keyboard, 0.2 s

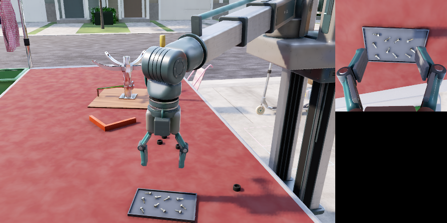R -11 359 605, -2 100 4, 100 2 -7, 73. Base. Camera 456, 0 36 93, 100 0 0

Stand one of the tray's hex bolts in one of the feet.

> a17 f17 s16 i7 q11 j1 x40
